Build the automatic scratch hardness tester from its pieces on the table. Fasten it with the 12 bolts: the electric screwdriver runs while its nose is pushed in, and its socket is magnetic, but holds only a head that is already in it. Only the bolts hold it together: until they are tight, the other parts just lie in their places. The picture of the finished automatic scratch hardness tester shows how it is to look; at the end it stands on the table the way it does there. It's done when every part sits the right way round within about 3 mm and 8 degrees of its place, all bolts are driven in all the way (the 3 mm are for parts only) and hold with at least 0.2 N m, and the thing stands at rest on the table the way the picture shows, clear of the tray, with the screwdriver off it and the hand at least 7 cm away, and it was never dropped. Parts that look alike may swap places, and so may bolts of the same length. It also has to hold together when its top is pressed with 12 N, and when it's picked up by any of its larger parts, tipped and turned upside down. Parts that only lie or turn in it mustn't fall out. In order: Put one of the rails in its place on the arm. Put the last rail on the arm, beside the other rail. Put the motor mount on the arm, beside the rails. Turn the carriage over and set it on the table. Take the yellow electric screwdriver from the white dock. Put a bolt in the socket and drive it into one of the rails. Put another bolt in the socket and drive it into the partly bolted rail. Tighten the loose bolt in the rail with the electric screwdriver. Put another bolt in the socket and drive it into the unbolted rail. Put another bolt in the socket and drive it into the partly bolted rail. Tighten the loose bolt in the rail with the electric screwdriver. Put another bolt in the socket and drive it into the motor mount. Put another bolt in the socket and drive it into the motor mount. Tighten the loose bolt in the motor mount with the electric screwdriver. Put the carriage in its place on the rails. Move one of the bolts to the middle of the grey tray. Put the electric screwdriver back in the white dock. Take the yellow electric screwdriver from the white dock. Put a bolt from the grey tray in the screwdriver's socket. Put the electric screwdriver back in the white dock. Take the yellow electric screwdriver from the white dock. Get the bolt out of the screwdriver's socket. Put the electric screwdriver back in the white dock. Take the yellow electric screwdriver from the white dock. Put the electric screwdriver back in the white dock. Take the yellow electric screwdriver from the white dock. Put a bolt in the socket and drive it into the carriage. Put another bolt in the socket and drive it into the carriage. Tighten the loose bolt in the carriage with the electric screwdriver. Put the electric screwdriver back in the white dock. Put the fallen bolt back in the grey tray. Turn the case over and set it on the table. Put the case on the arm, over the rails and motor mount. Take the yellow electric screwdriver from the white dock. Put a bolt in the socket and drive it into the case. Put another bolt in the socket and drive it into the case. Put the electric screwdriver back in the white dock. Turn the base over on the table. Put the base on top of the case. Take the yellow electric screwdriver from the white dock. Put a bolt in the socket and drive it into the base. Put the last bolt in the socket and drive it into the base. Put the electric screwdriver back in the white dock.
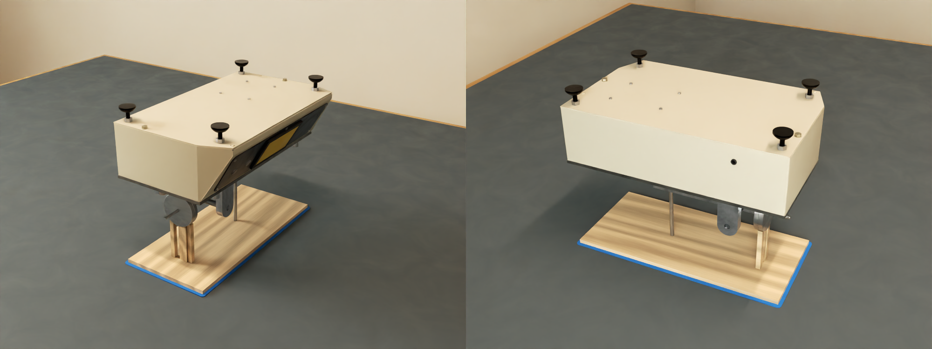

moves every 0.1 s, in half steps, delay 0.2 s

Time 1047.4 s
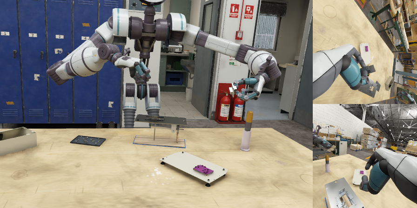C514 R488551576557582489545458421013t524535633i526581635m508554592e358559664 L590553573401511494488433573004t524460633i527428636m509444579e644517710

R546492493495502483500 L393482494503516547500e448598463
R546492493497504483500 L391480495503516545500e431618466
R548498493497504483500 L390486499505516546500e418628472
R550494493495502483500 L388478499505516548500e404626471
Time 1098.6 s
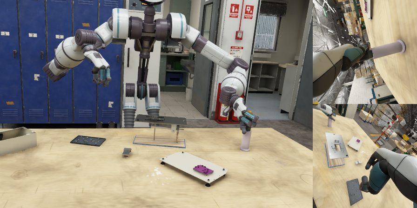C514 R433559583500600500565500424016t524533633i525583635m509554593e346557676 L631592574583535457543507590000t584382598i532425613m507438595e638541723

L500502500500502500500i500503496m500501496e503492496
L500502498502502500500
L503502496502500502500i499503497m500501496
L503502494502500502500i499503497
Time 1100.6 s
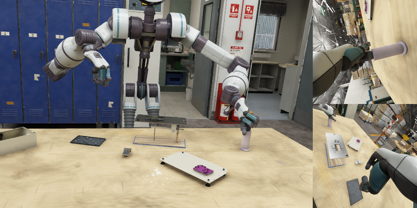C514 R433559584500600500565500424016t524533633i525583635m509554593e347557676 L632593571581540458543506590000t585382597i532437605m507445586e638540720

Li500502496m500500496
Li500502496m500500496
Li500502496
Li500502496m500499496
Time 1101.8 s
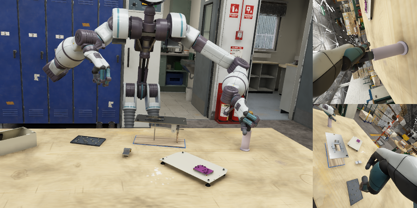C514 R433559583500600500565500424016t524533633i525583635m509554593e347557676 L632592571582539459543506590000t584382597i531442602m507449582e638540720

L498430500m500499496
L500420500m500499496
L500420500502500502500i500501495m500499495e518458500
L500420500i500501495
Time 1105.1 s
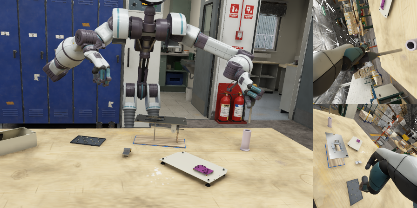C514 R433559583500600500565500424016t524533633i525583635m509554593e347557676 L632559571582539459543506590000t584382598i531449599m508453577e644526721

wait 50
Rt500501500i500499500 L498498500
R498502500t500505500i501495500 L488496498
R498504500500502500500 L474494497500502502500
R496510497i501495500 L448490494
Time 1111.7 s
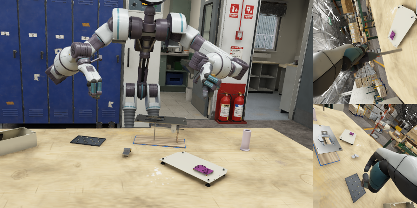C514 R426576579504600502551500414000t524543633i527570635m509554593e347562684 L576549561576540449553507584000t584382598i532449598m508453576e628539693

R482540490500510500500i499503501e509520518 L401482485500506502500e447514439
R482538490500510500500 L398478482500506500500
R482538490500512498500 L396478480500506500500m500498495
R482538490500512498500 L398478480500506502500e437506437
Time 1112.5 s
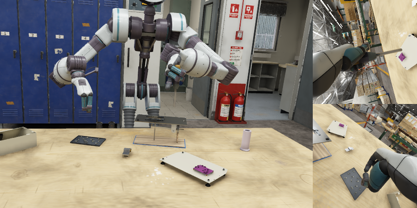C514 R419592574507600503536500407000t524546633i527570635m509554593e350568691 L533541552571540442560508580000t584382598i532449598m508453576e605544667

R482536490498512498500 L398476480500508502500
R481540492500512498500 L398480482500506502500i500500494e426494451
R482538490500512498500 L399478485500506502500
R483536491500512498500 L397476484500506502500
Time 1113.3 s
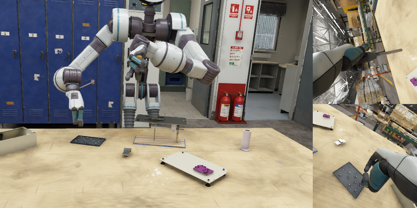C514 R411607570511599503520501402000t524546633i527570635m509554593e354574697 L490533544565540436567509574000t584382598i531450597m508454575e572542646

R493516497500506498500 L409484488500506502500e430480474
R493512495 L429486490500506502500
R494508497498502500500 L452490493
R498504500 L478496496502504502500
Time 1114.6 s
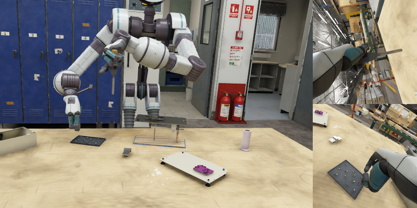C514 R409612569512599501514500401000t524546633i527570635m509554593e356576699 L465528540561541432571510570000t584382598i531450597m508454575e551537638

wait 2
Re475478491
Re450452484
Re441436480
Re443434479
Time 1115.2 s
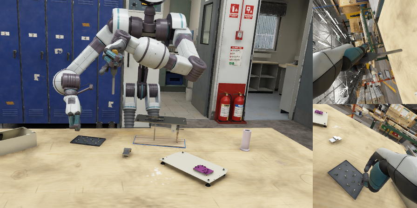C514 R409612568512599501514500401000t524546633i527570635m509554593e354575698 L465528540561541432571510570000t584382598i531450597m508454575e551537638

R500500500e447434478
Re454434477
Re458434476
R500500502e462436476
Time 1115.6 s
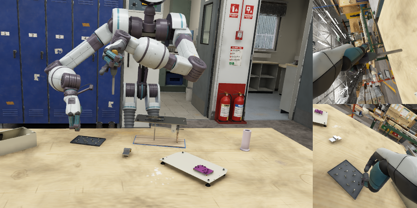C514 R409613568512599502514500401000t524546633i527570635m509554593e342561694 L465529540561541432571510570000t584382598i531450597m508454575e551537638

Re466438475
Re470438474
Re474440475
Re478446475
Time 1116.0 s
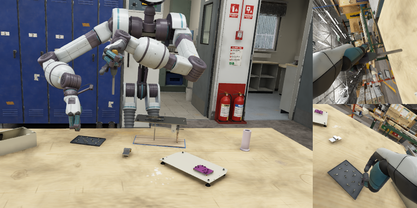C514 R409612568512599501514500401000t524546633i527570635m509554593e334548689 L465528540561541432571510570000t584382598i531450597m508454575e551537638

Re482448476
Re486454479
hold
hold
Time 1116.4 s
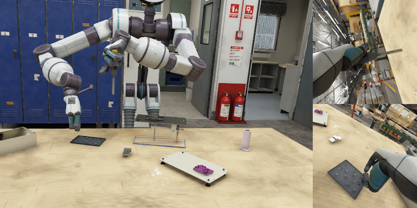C514 R409612568512599501514500401000t524546633i527570635m509554593e329536683 L465528540561541432571510570000t584382598i531450597m508454575e551537638

hold
hold
hold
hold
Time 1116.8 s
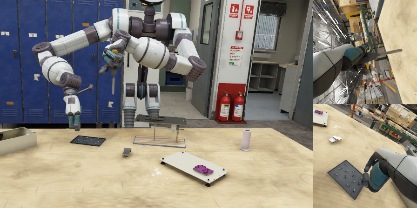C514 R409612568512599501514500401000t524546633i527570635m509554593e328533682 L465528540561541432571510570000t584382598i531450597m508454575e551537638

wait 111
R505504505500508500500
R514510511502518500500
R531524520502534500500
R542534526500550500500e537572507
R549540532500556502500
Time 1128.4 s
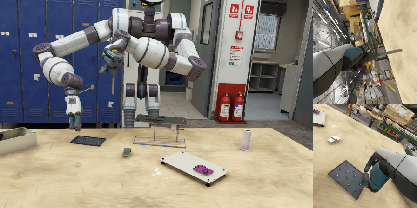C514 R410613569512599501508500400000t524546633i527570635m509554593e329535683 L465528540561541432571510570000t584382598i531450597m508454575e551537638

R547544532500556502500 L500498500
R538542524500542502500
R524536513500526502500
R511524504500512502500
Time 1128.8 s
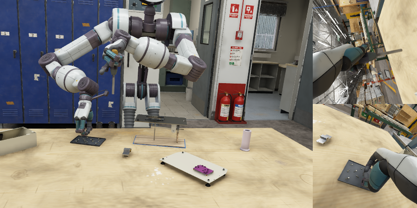C514 R419621575513599497471501404000t524546633i527570635m509554593e338552684 L465528540561541432571510570000t584382598i531450597m508454575e551537638

R504518503
hold
R500502502
hold
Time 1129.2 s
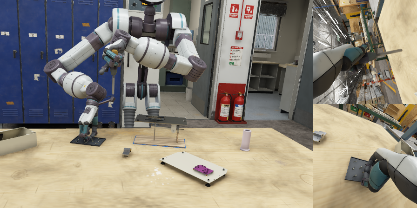C514 R422627577512599495460501409000t524546633i527570635m509554593e344560685 L465528540561541432571510570000t584382598i531450597m508454575e551537638

hold
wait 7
R500502500
hold
R500504500
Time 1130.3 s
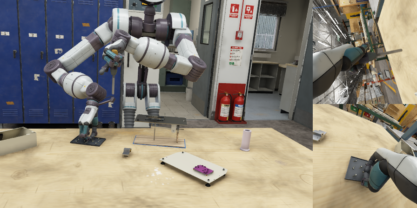C514 R422627577512599496460501408000t524546633i527570635m509554593e344560685 L465528540561541432571510570000t584382598i531450597m508454575e551537638

hold
R500504500
Rt500503501i500497501
Rt500504501i501496501
hold
Rt500499500i500499500
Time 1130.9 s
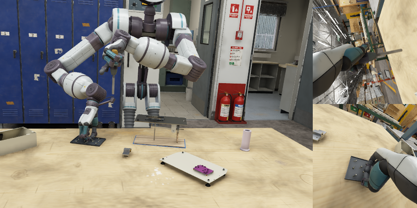C514 R422628577512599495460500408000t524546633i527570635m509554593e344560685 L465528540561541432571510570000t584382598i531450597m508454575e551537638

R500504502t500502499i500498499m500500499
Rt500504498i500496498m500499496
hold
Rm500500496
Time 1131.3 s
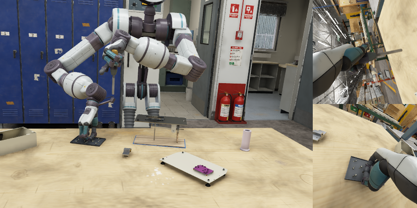C514 R422628577512599495460500408000t524549633i528567635m509554592e344560685 L465528540561541432571510570000t584382598i531450597m508454575e551537638

Rt500503499m500500496
Rm500500496e537558540
Rm500500496
Rm500500496
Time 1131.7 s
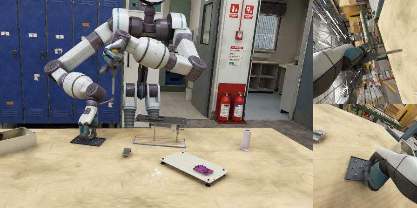C514 R422628577512599495460500408000t524550633i528566635m509554587e344560685 L465528540561541432571510570000t584382598i531450597m508454575e551537638

R500502500t501502499i501498499
Rm500501498
hold
Ri500498499m500501500
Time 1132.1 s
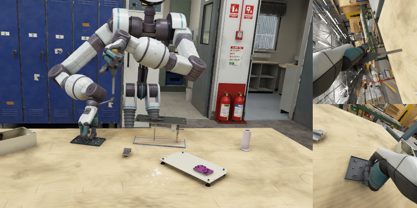C514 R422628577512599495460501408000t524550633i528566635m509554583e349567691 L465528541561541432571510570000t584382598i531450597m508454575e551537638

hold
Rm500500501
hold
hold
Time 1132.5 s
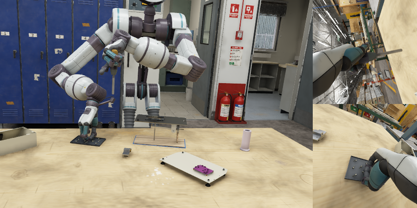C514 R422628577512599495460501408000t524550632i528566635m509555582e349567691 L465528540561541432571510570000t584382598i531450597m508454575e551537638

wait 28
R500500500
R500492498
R503480496498500498500 L498498500
R508462491496494487500
R513448486495488475500
R521436476493482462500
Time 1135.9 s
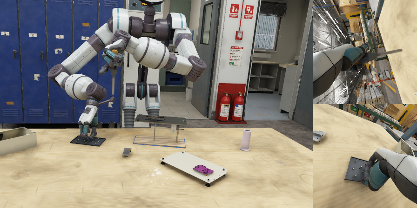C514 R423626577512599495460500408000t524550633i528566635m509555583e349567690 L465528540561541432571510570000t584382598i531450597m508454575e551537638

R530432469493478450500
R535430466493476442500e462454499 L498500502
R533428468495476440500
R529432467497478444500
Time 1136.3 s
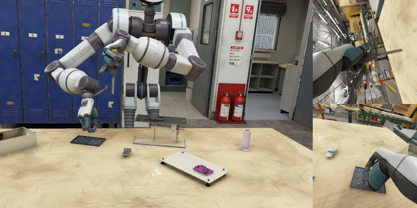C514 R428613572537593494472505404000t524550633i528566635m509555583e343561691 L465528540561541432571510570000t584382598i531450597m508454575e551537638

R528440469498478447500e492478480
R529444467500480449500e519518485
R529442465504480450500e553562490 L500500500
R533440466506480448500e575578482
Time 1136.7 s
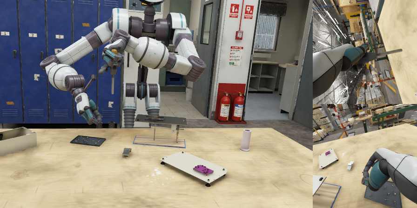C514 R437599566570572502491511401000t524550633i528566635m509555583e338553688 L465528540561541432571510570000t584382598i531450597m508454575e551537638

R538438463507478444500 L498498500
R541436459509476443500
R538438461513476443500 L498500500
R533444466513478452500
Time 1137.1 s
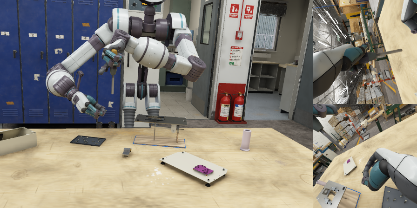C514 R444585559590541516511514402000t525550633i528566635m509555583e351566683 L464528540561541432571510570000t584382598i531450597m508454575e550537638

R525458474509484465500
R519474485506490479500 L500498502
R509490496504496489500
hold
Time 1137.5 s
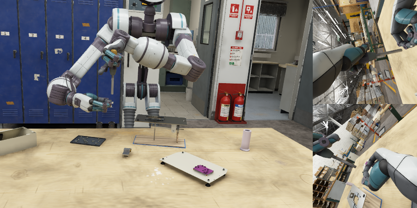C514 R452572552594507532531514406000t525550633i528566635m509555583e368574671 L464528540561541432571510570000t584382598i531450597m508454575e550537638

hold
hold
L500500500
hold
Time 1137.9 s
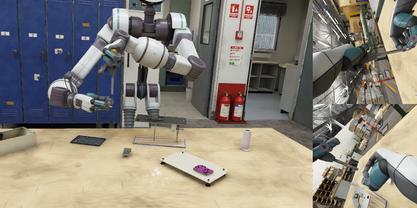C514 R453570552594502534533514407000t525550633i528566635m509555583e371574670 L464528540561541432571510570000t584382598i531450597m508454575e550537638

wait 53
R500498500
R500494500m500500502
R500488498
R500484498m500500502
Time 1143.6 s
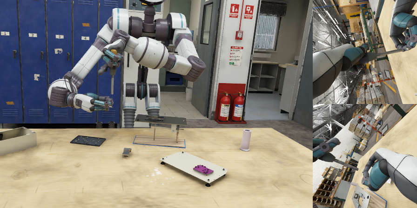C514 R453570552594502534533515407000t525550633i528566635m509555583e371574670 L464528540561541432571510570000t584382598i531450597m508454575e550537638

R500482498m500500502
R500484498
R500488498
R500492500
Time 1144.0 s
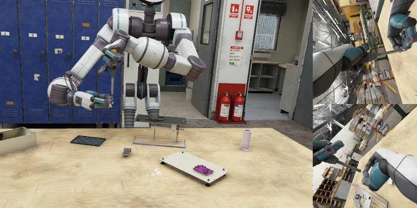C514 R453567551594502534533515407000t525550633i528566635m509555585e370574669 L464528540561541432571510570000t584382598i531450597m508454575e550537638

hold
R498498500
hold
R498498500
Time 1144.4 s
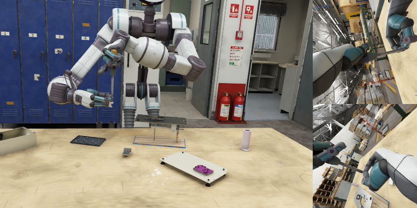C514 R453566551594502534533515407000t525550633i528566635m509555586e370573669 L464528540561541432571510570000t584382598i531450597m508454575e550537638

R498498502
R499498504
R501498504
R504498503t500503499i500497499
R504496501m500500499 Li500500494
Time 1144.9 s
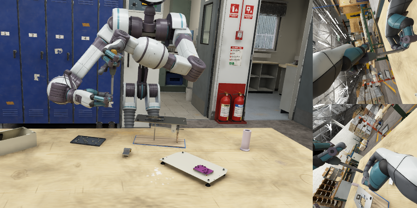C514 R452565551594502534533515407000t524550633i528566635m509555586e370573669 L464528540561541432571510570000t584382598i531450597m508454575e550537638

R504498499t501504498i501496498m500500498
R503498496t501502499i501497499
R501498496m500499500 Lm499497495
Rm500500501
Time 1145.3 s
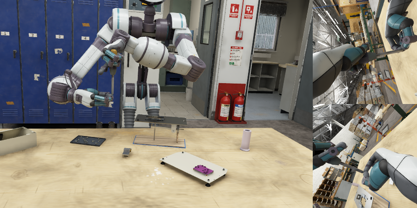C514 R453565551594502534533515407000t524550633i528566635m509555585e370573669 L464528540561541432571509570000t584382598i531451597m508454575e550537638

R498498500t501503499
Rm500500501
R498498502 Li501500494
hold
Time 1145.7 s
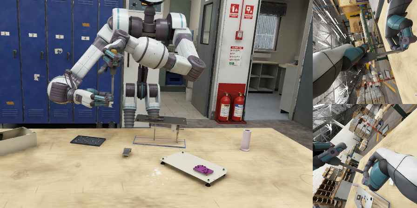C514 R453565551594502534533515407000t524550633i528565635m509554585e370573668 L464528540561541432571510570000t584382598i531451597m507454574e550537638

R500498502
hold
Li500500494
hold
hold
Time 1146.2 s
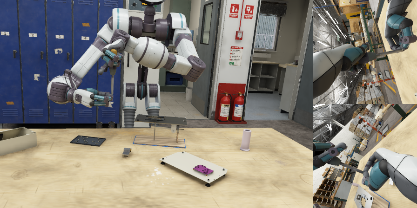C514 R453565551594502534533515407000t524550633i528565635m509554586e370573669 L464528540561541432571510570000t584382598i531451597m507454574e550537638

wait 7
R502498500
R500494500
R500490500
R500490500
R500492500t503503499i500497498
R500492500t503503498 Lm500497495
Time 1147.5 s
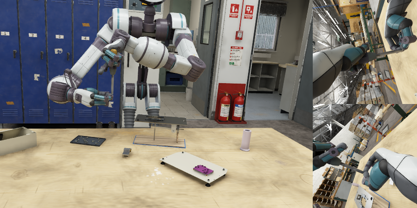C514 R453564551594502534533515407000t523550633i528565636m509554586e370573669 L464528540561541432571510570000t584382598i531451596m507454574e550537638

Rt503504498i500496497m500500499
R500494502i500496498m500501498
R500494502t504503499i501497498m500500499
R500494500m500500501
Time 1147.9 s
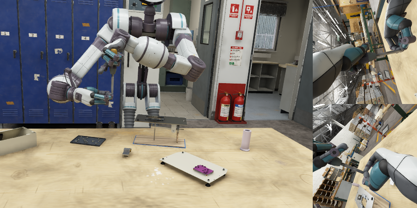C514 R453563551594502534533515407000t523550633i528566635m509554586e369573668 L464528540561542432571510570000t584382598i531451596m507454574e550537638

R500494500 Li500500494
R500494500 Lm500497495
hold
R500494500t503503499 Li501500494
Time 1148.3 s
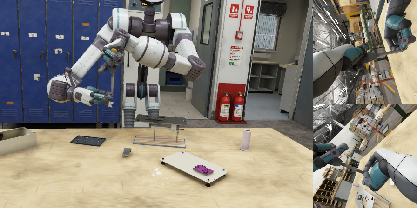C514 R453563551594502534533515407000t523550633i528566635m509554585e369573669 L464528540561542433571510570000t584382598i531452596m507454573e550537638

hold
Rt503504498 Lm500497495
R500494500 Li500500494
hold
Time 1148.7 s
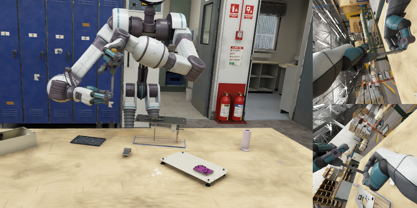C514 R453562551594502534533515407000t522550633i528566635m509554586e369572669 L464528540561542433571510570000t584382598i531452596m508455573e550537638

R500494500t504504498
Li500500494
hold
hold
